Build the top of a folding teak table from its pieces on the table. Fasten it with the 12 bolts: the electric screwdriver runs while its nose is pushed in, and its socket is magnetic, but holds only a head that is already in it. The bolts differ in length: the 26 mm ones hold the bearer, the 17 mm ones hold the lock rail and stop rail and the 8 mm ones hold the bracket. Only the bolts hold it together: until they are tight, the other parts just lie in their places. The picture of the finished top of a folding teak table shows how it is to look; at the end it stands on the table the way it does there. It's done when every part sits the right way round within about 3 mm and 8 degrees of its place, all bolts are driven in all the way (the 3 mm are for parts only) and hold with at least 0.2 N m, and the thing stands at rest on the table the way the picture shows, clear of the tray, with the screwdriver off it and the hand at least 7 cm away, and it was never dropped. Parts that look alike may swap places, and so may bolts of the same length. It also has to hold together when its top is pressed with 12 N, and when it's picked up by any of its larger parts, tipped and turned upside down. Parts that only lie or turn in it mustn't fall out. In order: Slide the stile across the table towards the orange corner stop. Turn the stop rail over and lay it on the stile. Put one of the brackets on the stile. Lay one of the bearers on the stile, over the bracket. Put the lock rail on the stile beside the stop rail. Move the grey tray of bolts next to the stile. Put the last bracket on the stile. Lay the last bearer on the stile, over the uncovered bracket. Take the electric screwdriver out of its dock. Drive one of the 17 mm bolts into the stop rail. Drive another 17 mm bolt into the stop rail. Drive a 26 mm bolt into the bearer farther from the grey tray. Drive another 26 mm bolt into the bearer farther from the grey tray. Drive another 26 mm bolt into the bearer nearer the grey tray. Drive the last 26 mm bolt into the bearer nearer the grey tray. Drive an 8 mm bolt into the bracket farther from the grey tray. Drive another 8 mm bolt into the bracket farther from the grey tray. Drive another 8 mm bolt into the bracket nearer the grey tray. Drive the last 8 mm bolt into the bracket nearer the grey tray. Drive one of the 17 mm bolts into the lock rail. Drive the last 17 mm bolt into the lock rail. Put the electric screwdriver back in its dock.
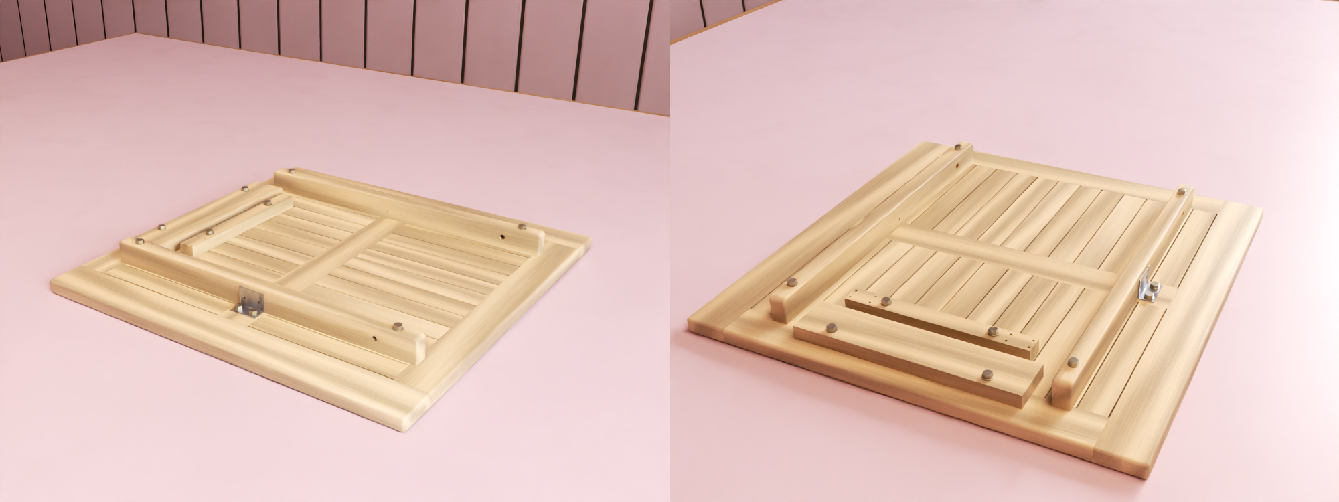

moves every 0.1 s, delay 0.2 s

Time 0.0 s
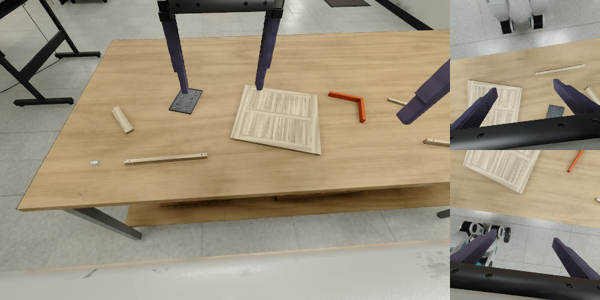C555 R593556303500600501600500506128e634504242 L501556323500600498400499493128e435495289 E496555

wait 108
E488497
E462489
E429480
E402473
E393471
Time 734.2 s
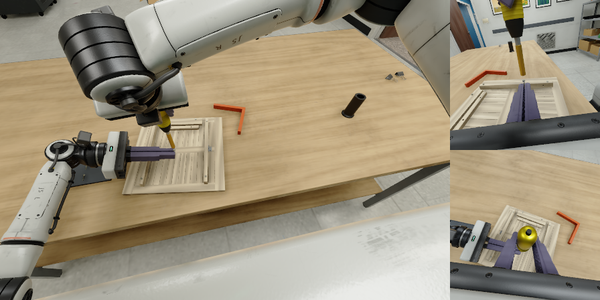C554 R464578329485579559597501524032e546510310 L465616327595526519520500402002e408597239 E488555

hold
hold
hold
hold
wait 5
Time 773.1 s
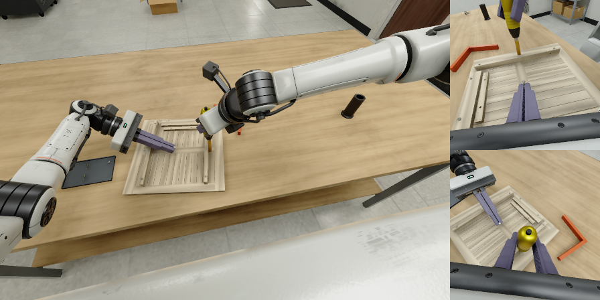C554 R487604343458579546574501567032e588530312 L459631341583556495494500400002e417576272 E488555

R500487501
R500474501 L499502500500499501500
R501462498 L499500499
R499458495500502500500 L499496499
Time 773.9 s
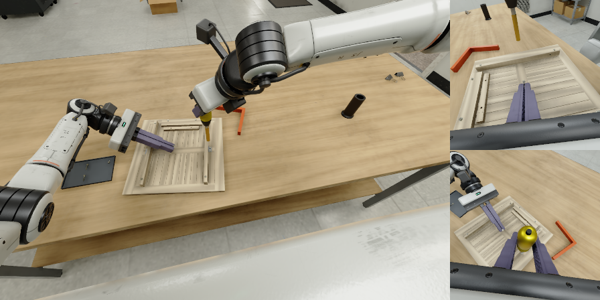C555 R486584341461579547577501563032e587519311 L458628341583556496495500400002e415578269 E488555

R465493481501526501500 L514483474502486481500
R468495480502525501500 L513486474502487481500
R474497483502520501500 L509490481501491485500
R481500489501513501500 L504495489500495491500
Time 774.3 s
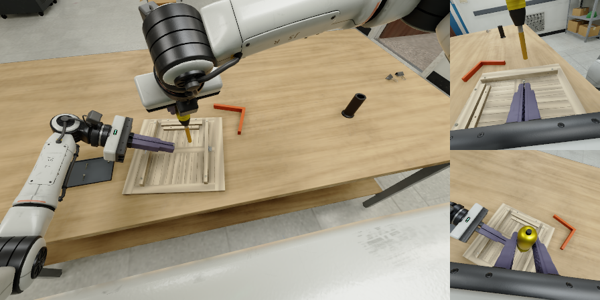C555 R473578334479580557594501533032e560512313 L463619333591539511511502401002e412593250 E488555

R491501495 L502498496
R498502498500501501500 L501500499500500499500
hold
L500500500
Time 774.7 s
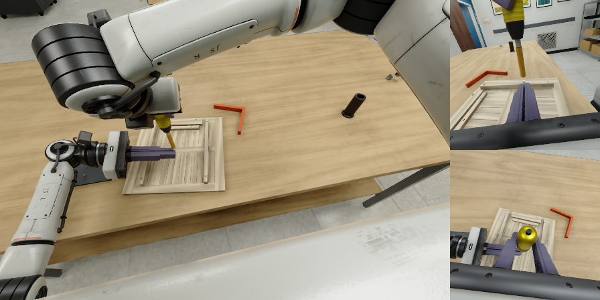C555 R465578329492578561599501512032e541512310 L466616327595525520521500402002e413599239 E488555

R500499500500500499500
hold
hold
hold
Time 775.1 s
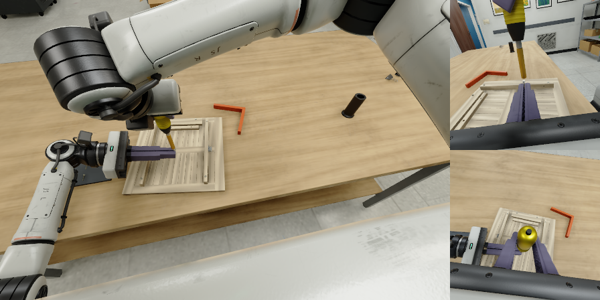C555 R465579329492578561599501512032e541512310 L466616327595525520520500402002e413599239 E488555

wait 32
R501502500
R501504500
R500505501
R500504500
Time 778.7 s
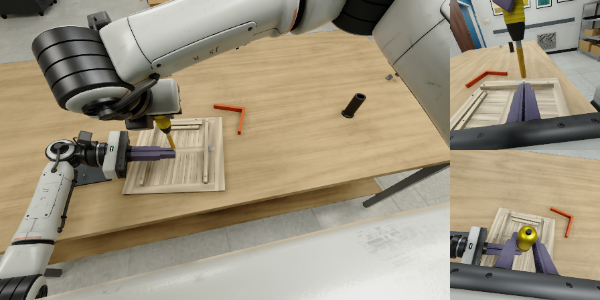C555 R465579329492578561599501512032e541512310 L465616327595525520520500402002e413599239 E488555

R499502500
R497500500
R498500500
R501500499
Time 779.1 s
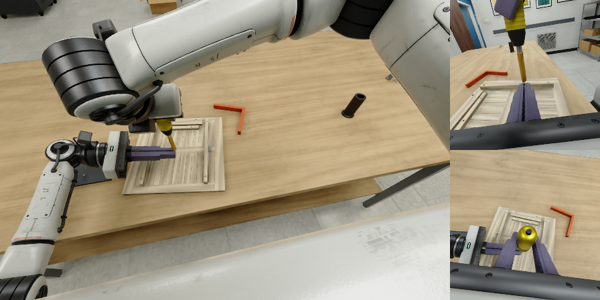C555 R465581330492578561599501512032e541513310 L465616327595525520520500402002e413599239 E488555

R502500500
R502500502
hold
R499499501
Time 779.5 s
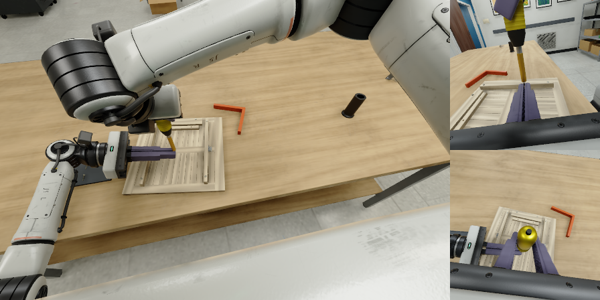C555 R464581330492578561599501512032e541513310 L465616327595525520520500402002e413599239 E488555

R498499500
R499499499 L500499499
R500500499
hold
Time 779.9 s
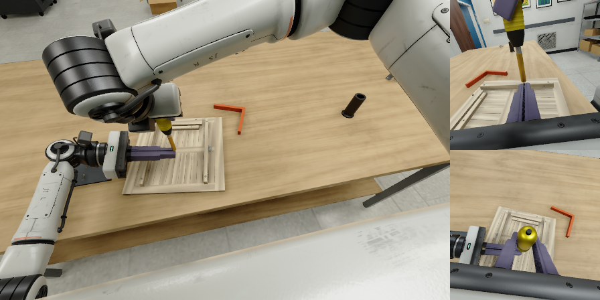C555 R464581330492579561599501512032e541513310 L465616327595525520521500402002e413599239 E488555

R500500500500491501500
R499500500500479500500
R498500500500473500500
R498500499501473500500
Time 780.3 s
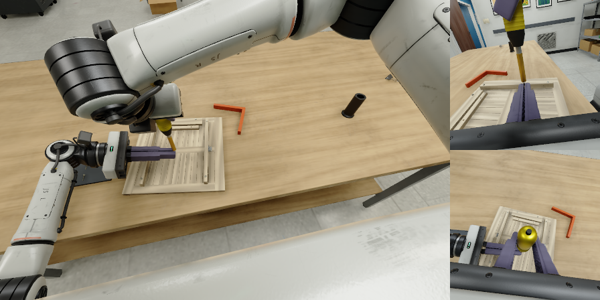C555 R464581330489579561598501517032e543513311 L465616327595525520521500402002e413599239 E488555

R497499499501473500500
R498498499500473500500
R498499499500473500500
R498499498501472500500
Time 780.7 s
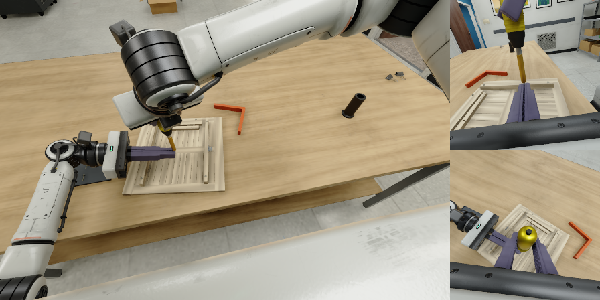C555 R463581329465578551583501556032e559514313 L466616327595525520520500402001e413599239 E488555

R498499497501472500500
R499499498501474500500
R500499499501492500500
R501499501500514500500
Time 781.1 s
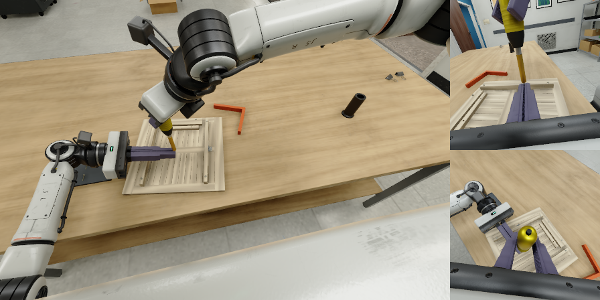C555 R463581328447579532553502585032e573517314 L466616327595525520521500402001e413599239 E488555

R500499501501525499500
R501499502501527500500
R501499502501518500500
R501499501500507501500
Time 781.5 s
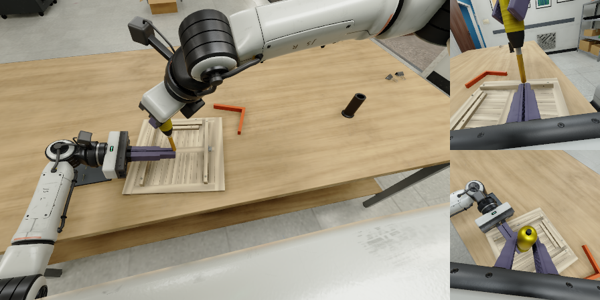C554 R463581328451579537561501579032e570516314 L466616327595525520520500402002e413599239 E488555

hold
hold
hold
hold
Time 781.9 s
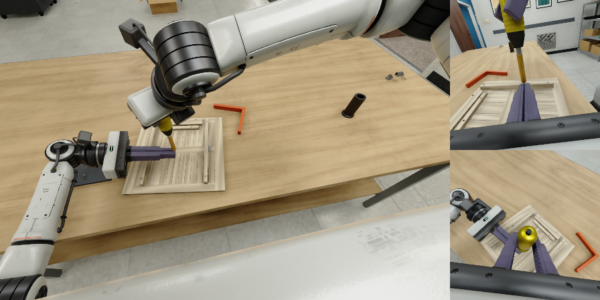C555 R463581329457578545573501568032e565515314 L465616327595525520520500402001e413599239 E488555

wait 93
L500500500500500500515
L501501500500500500508
hold
R500499500
L500500500
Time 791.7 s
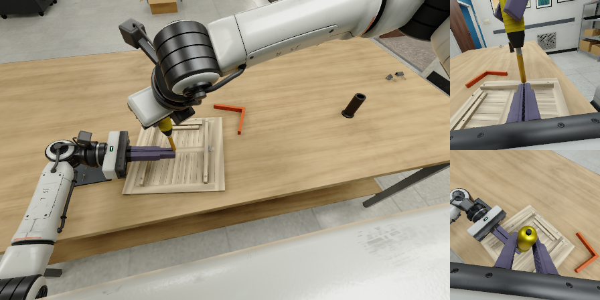C555 R463581329457578545573501568032e565515314 L465616327595525520520500402002e413599239 E488555

hold
hold
hold
R500500500500500499500
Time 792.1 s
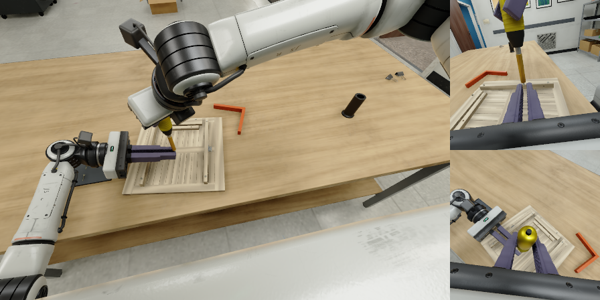C555 R463581329457578545573501568032e565515314 L466616327595525520520500402009e413599239 E488555

hold
R500499500
L499500499
L497499499
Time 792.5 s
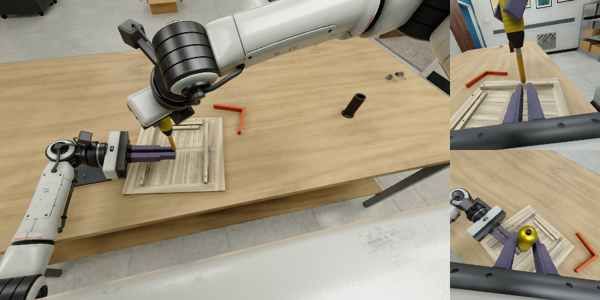C555 R463582329457579545573501568032e564515314 L466616327595525520520500402009e413599239 E488555

L490498498501500501500
R498499500 L481495497502501502504
R490502502 L475496497505502506500
R479507504e478502500 L473500499510504513500
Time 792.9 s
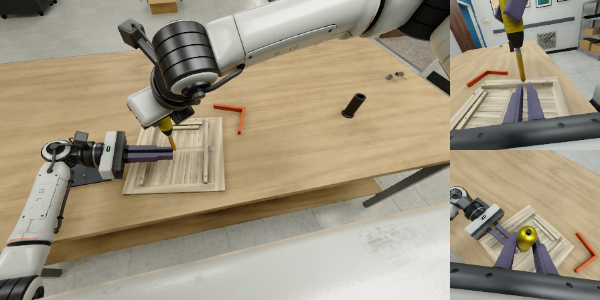C555 R463582329457578545573501568032e564515314 L463615327594526520520501402009e412599239 E488555

R468511509500501500500 L473504501514507518500
R461513513 L473506503516509520500e486488508
R459514515 L473506503516511521500
R460513516 L474505503515512521500
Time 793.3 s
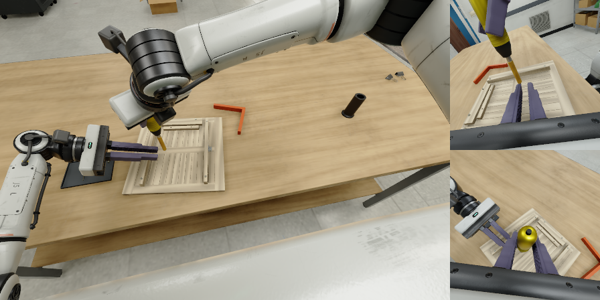C554 R452585332458579545574501567032e556516314 L451616327589542518510521403013e405594239 E488555

R464513514501501501500 L474505503514513520500
R471515511 L474505503513514520500
R482515507 L474505503512514520500
R493514504 L474505502512515520500
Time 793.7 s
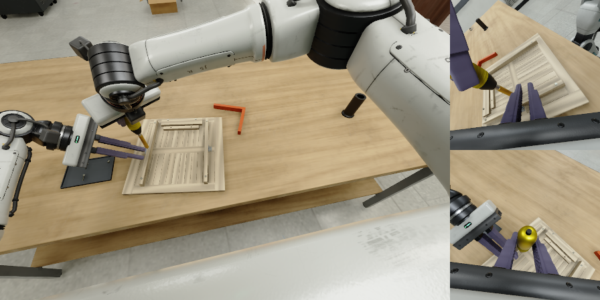C555 R436592338459579546574500567032e539523312 L439618328576564515483541410013e399588243 E488555

R499510502 L474504503511517520500
R500505500 L473504503509518520500
R500502500 L472504503507518520500
L471503504507519519500
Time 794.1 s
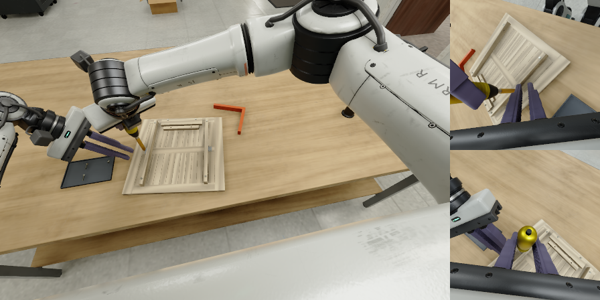C555 R432597340458578546574501567032e534527310 L428620329557582511449545427013e394582246 E488555

L471502504506520518500
L472503503504520518500e499488511
L472504503503520518500
L474505503502519517500
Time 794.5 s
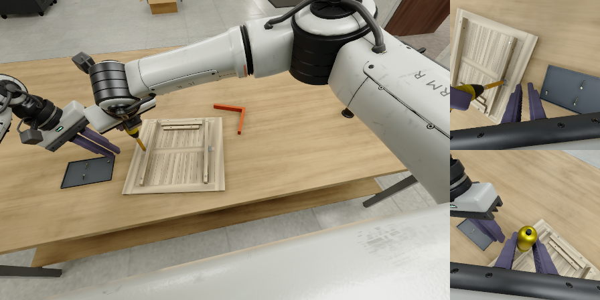C555 R432598340458578546574501567032e534528310 L416622331537593507423535447013e391574251 E488555

L480509502501514513500
L489515501501508507500
L496516500500503503500
L499511500500501501500
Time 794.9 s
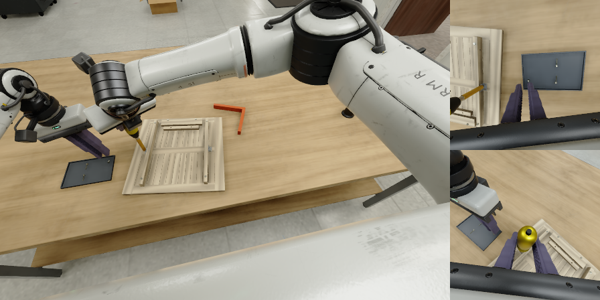C555 R432598340458578546574501567032e534528310 L405625332514599503405515473013e391571255 E488555

R500499500 L500506501
hold
hold
hold
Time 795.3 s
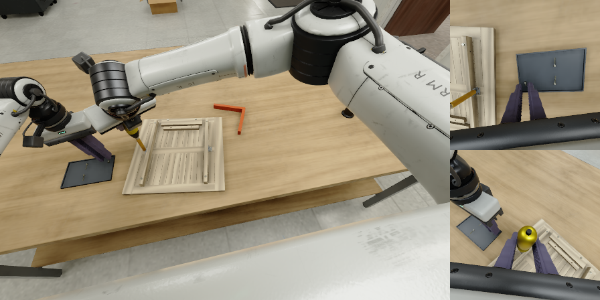C555 R432598340458578546574501567032e534528310 L404630332513599502404513475013e391571255 E488555

hold
hold
hold
hold
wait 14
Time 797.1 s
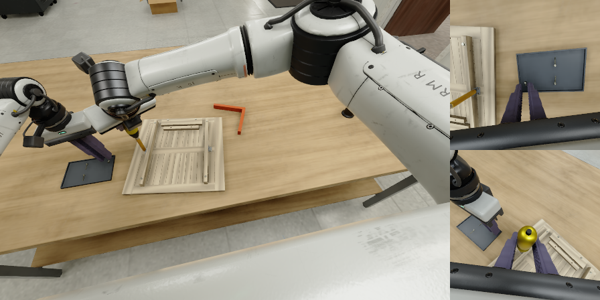C555 R432598340458578546574501567032e534528310 L404630332513599502404513474013e392572255 E488555

hold
hold
hold
hold
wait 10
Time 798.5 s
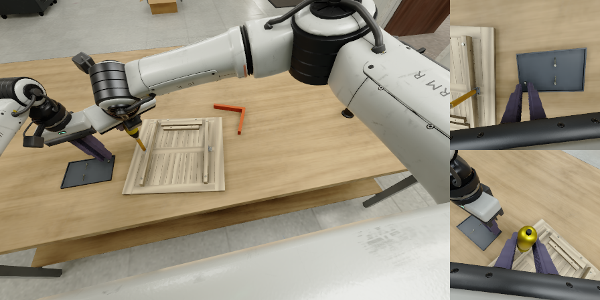C555 R432598340458578546574501567032e534528310 L404630332513599502404513474013e392572255 E488555

hold
hold
hold
hold
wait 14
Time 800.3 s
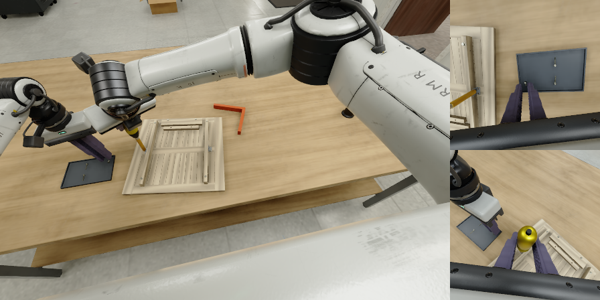C555 R432598340458578546574501567032e534528310 L404630332513599502404513474013e392572255 E488555

hold
hold
hold
hold
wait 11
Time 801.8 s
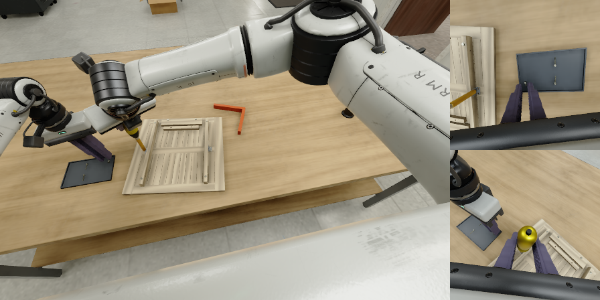C555 R432598340458578546574501567032e534528310 L404630332513599502404513474013e392572255 E488555

hold
hold
hold
hold
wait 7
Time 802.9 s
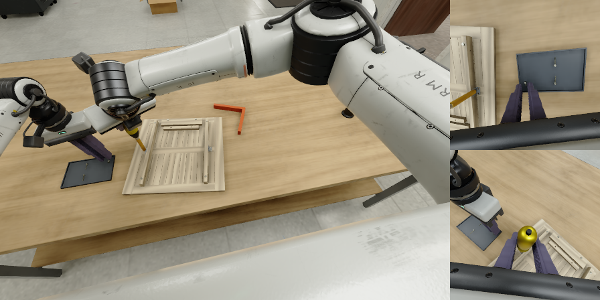C555 R432598340458578546574501567032e534528310 L404630332513599502404513474013e392572255 E488555

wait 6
R500500499 L501503499
R500502499 L501509499
R500504499 L501512499
R501502500 L501510500
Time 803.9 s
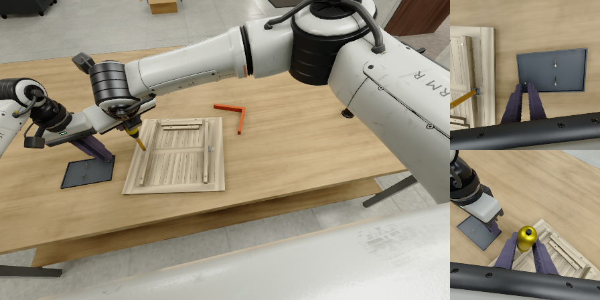C555 R432598340458578546574501567032e534528310 L405631332513599502404513474013e392572254 E488555

R502500500
R502500500 L500501500
R501501500 L500501500500500500495
R500502500
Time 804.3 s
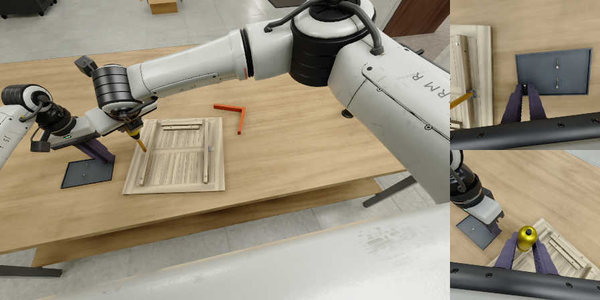C555 R433599340458578546574501567032e534528310 L405634332513599502404513475013e392573254 E488555

L500501500500500500495
R499503501
L501501500500500499497
R499502499
